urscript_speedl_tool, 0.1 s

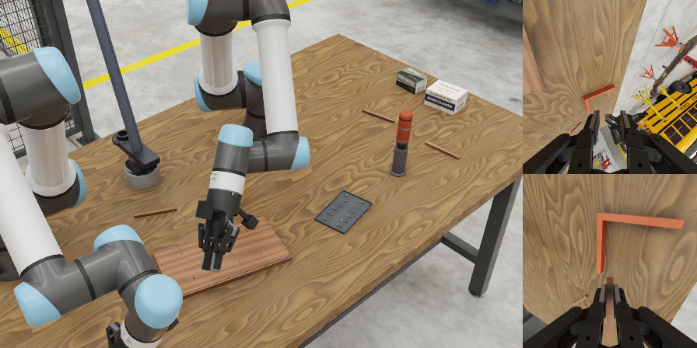R -295 1033 699, -40 90 17, 62 40 -67, 9. L -130 976 920, -20 65 -73, 61 -51 -61, 30. Camera 1140, -2 63 78, 100 2 0

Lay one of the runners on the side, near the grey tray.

speedl(in_tool([0.212, 0.026, -0.079, 0.57, -0.08, 0.52]), a=5) # right
rq_move(255) # right
speedl(in_tool([0.000, 0.000, 0.000, 0.00, 0.00, 0.00]), a=5) # left
rq_move(166) # left
